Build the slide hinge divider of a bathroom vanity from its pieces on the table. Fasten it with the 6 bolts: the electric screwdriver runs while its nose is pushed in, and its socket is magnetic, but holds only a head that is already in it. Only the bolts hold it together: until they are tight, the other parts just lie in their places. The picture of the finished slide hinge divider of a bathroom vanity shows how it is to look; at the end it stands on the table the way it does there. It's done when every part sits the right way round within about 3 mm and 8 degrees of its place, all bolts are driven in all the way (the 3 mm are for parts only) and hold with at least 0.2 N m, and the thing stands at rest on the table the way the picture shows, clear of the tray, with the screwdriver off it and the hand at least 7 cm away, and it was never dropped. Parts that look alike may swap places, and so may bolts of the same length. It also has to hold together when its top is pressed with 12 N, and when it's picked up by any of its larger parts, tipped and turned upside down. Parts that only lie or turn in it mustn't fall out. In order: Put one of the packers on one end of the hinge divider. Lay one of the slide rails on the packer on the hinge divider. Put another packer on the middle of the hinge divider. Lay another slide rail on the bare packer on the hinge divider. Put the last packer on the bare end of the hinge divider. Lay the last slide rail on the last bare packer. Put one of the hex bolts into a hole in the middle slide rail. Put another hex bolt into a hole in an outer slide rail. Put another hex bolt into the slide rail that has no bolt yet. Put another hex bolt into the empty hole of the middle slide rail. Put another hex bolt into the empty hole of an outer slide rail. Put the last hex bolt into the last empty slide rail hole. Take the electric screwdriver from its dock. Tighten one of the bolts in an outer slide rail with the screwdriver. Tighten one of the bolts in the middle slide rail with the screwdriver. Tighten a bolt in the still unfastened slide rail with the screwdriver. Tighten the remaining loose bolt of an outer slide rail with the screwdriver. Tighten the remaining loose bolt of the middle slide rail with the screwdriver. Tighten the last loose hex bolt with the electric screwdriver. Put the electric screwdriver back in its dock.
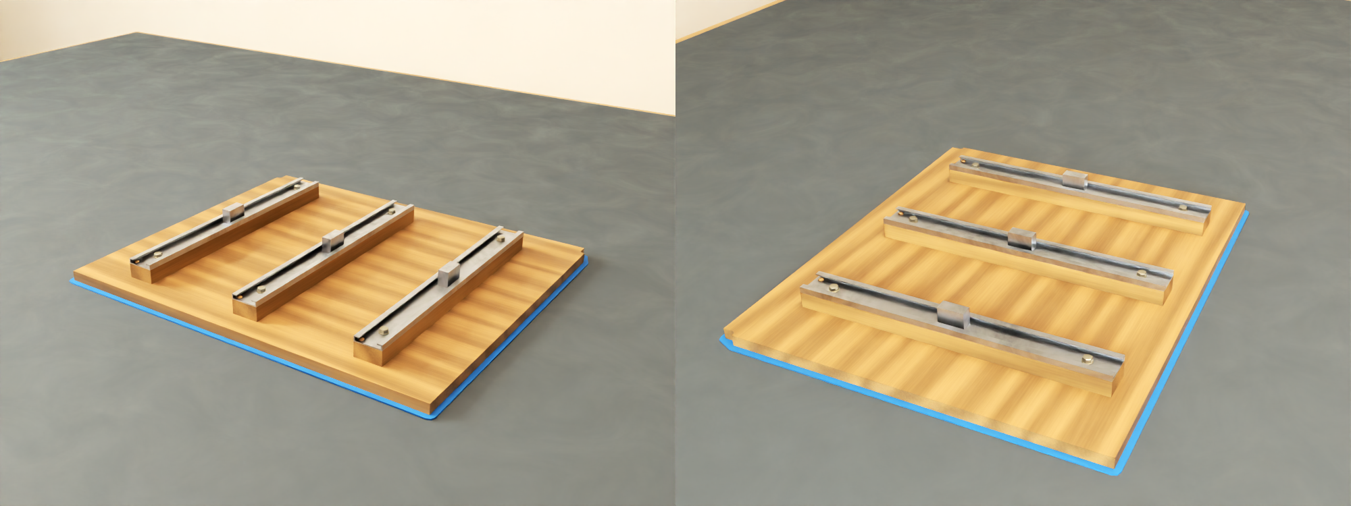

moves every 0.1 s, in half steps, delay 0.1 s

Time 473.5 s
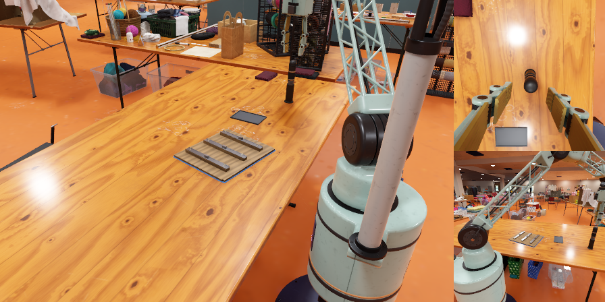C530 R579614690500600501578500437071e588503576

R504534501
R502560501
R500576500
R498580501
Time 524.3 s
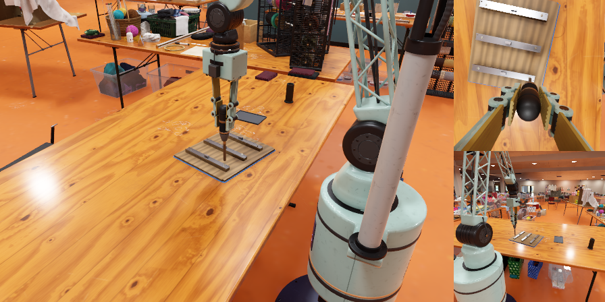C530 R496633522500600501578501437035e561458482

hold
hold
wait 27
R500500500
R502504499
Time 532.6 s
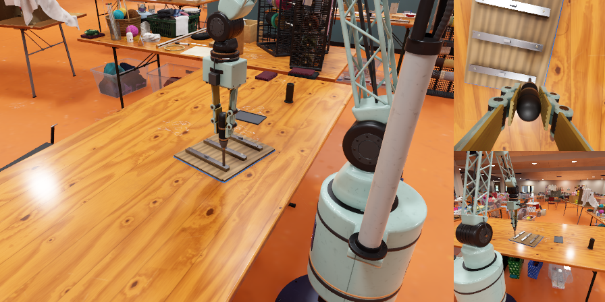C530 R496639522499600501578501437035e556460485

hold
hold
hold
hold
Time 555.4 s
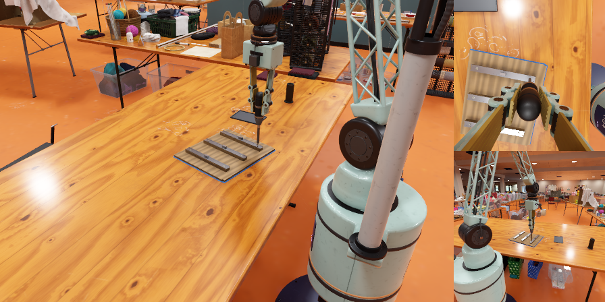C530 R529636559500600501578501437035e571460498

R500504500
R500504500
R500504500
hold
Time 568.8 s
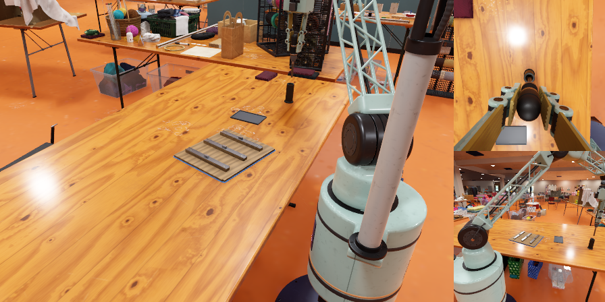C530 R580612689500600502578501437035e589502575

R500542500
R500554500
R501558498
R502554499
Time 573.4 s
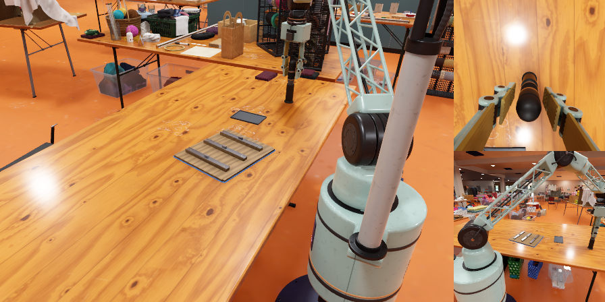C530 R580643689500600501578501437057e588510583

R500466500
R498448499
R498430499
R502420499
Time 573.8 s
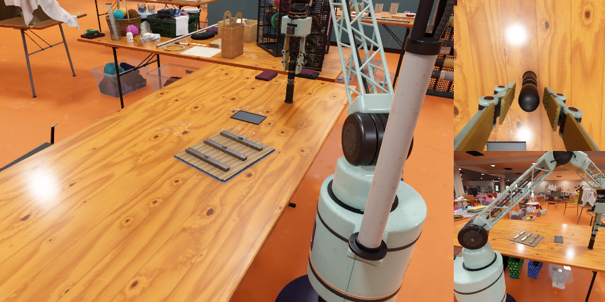C530 R580633689500600502578501437057e588506580

R502418499
R501420502
R498432501
R500454500
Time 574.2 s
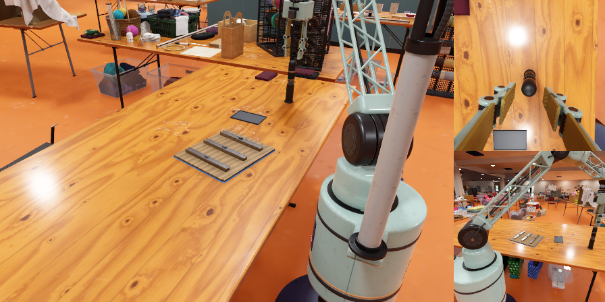C530 R580615689500600502578501437057e589502575

R500478500
hold
R500500500
hold
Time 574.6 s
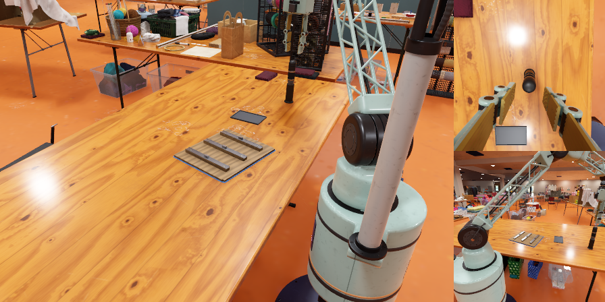C530 R580612689500600501578501437057e589502575

hold
hold
hold
hold
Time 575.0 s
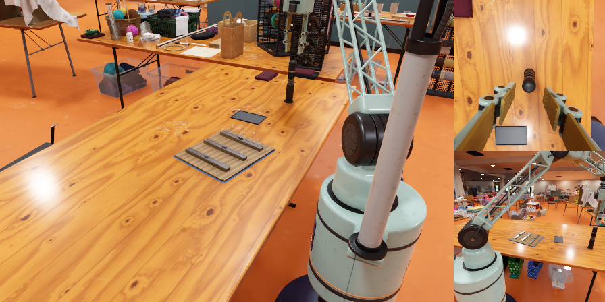C530 R580612689500600501578501437057e589502575

hold
hold
hold
hold
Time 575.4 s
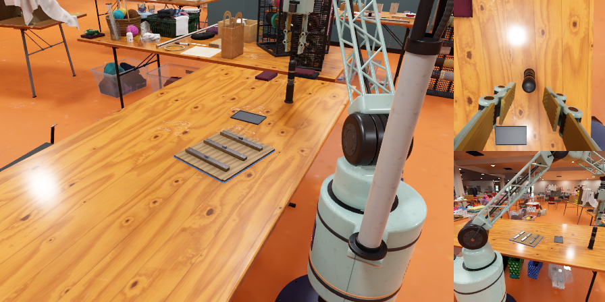C530 R580612689500600501578501437057e589502575

done
